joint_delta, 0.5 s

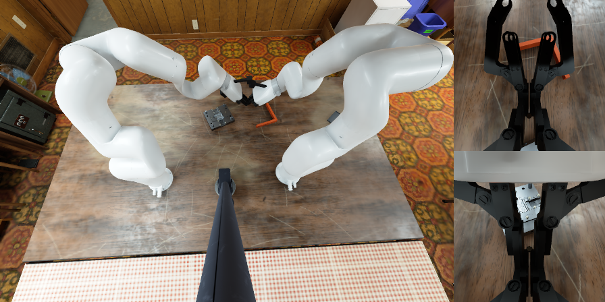R joints 16 4 -10 142 70 55 42, 437 -146 113, 0 77 -64, 100 0 0, 2. L joints 2 22 46 123 45 19 -88, 437 -115 140, 0 -64 -77, -100 0 0, 11. Camera -104 -3 782, 36 -2 -93, -5 -100 0

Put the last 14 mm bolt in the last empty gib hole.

R500500500500500500500498 L499503501501501497496500
